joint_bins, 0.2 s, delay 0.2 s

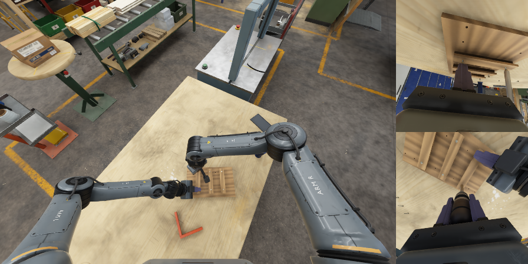R joints 76 6 -112 92 -68 -15 135, 366 4 167, 0 -1 -100, -66 75 -1, 35. L joints 42 36 -110 98 -9 -12 35, 258 0 57, 3 -66 -75, 100 3 1, 0. Torso joints 580. Base. Head 0 64. Camera 222 0 932, 44 0 -90, 0 -100 0

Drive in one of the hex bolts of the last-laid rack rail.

128 128 128 128 128 128 128 69 128 128 128 128 128 128 128 0 128 128 128 128 128 128
